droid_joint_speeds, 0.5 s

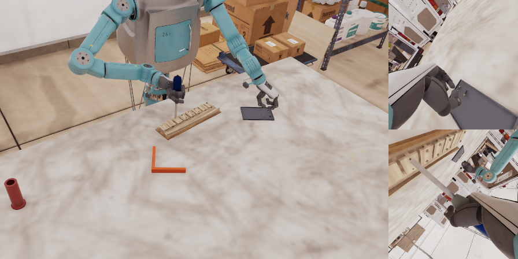R joints 55 60 -90 130 -49 -59 15, 509 -200 165, 94 -33 -3, 33 94 -2, 0, tips 37 63 103, 20 34 73, 5 33 72. L joints 52 12 -37 77 -1 -90 65, 630 207 43, 0 0 -100, -79 -61 0, 0, tips 18 -36 107, 18 -58 108, 6 -43 74. Torso joints 258. Base. Camera 1548 -922 1060, -61 47 -64, 57 82 6

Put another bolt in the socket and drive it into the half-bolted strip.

[0.23, -0.23, -0.09, 0.00, 0.53, -0.17, -0.65, 1.00, 0.000, 0.000, 0.000, 0.000, 0.000, 0.000, 0.000, 0.000, 0.000, 0.00, 0.00, 0.00, -0.01, 0.00, 0.01, 0.00, 1.00, 0.000, 0.000, 0.000, 0.000, 0.000, 0.000, 0.000, 0.000, 0.000, 0.003, 0.000, 0.000, 0.000]
